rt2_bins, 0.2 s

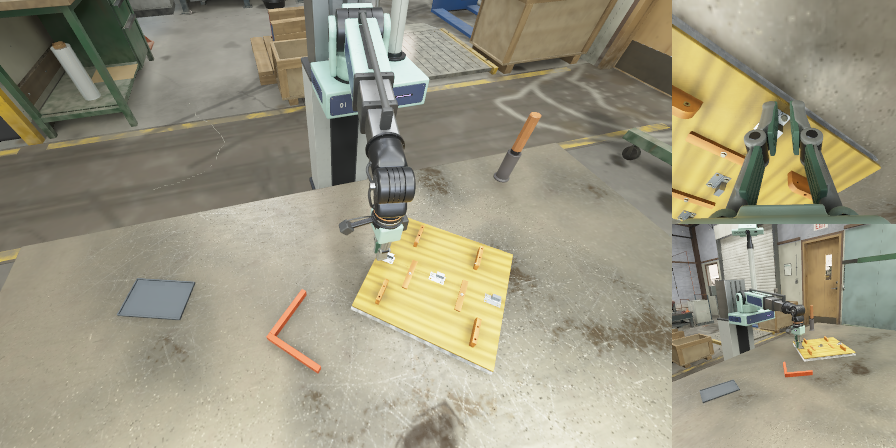R 641 -118 36, 0 0 -100, -100 4 0, 11. Base. Camera 1029 -334 670, -61 16 -77, 26 96 -1

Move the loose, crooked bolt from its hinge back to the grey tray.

0 128 128 128 128 128 128 225 128 128 128
